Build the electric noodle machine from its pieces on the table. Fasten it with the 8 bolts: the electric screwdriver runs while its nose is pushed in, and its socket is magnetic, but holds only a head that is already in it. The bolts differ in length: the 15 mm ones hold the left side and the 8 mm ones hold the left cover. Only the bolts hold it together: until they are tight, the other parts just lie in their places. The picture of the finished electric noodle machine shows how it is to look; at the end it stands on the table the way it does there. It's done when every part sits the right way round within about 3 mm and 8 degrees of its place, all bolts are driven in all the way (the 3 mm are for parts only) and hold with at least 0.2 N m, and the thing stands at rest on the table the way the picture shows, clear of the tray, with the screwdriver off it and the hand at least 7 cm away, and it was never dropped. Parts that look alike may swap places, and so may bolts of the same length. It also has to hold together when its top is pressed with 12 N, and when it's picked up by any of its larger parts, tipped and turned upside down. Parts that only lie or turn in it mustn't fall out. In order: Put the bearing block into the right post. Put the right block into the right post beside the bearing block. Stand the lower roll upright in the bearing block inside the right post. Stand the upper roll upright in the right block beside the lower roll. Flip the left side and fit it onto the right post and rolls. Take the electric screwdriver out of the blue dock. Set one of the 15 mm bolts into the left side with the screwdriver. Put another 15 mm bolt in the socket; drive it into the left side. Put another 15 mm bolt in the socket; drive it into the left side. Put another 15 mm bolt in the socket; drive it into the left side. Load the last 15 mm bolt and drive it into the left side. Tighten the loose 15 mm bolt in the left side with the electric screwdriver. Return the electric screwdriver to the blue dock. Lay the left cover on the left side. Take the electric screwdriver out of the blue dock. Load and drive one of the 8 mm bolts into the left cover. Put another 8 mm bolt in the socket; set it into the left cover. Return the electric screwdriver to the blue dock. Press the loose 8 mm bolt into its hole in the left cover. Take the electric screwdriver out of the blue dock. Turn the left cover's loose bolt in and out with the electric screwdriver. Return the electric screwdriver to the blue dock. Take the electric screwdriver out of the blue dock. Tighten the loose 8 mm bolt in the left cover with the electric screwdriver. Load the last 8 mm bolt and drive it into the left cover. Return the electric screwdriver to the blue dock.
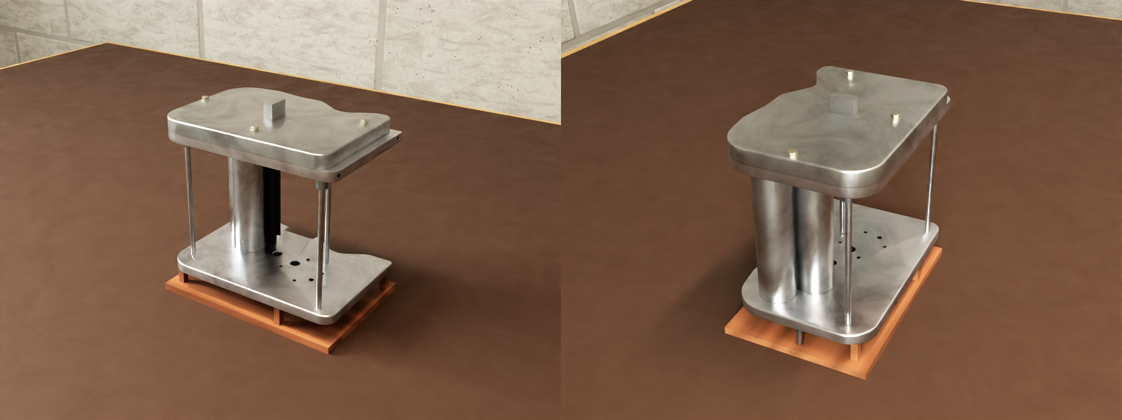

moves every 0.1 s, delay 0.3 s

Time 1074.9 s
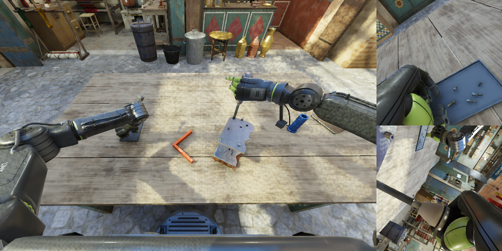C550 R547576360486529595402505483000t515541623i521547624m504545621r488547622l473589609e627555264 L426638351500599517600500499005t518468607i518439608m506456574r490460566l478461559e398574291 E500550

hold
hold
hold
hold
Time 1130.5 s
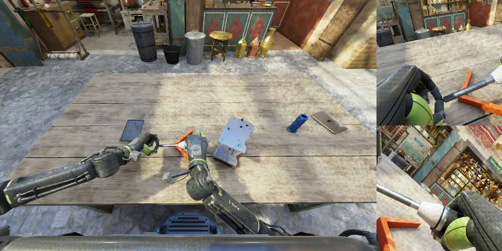C550 R504623331503577564492437577000t515541623i521547624m504545621r488547622l473589609e567629242 L468627328555581521498526403000t517461606i519448608m507455563r490457556l478458551e376581256 E500550

hold
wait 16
L501499499504498500500
L501499499508497500500t501496498
L502499499510496500500
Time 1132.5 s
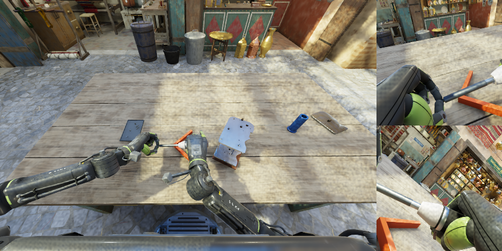C550 R504623331503577564492437577000t515541623i521547624m504545621r488547622l473589609e567629242 L468627328556580521498526404000t517461606i519448608m507455563r490457556l478458551e376581256 E500550

L502499499511496500500
L502499499511496500500
L502499499510497499500
L501499499510497498500
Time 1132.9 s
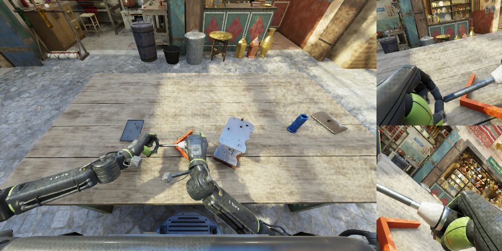C550 R504623331503577564492437577000t515541623i521547624m504545621r488547622l473589609e567629242 L468627328555578531502535406000t517461606i519448608m507455563r490457556l478458551e377585253 E500550

L501500499509497499500
L501500499506498499500
L501499500
hold
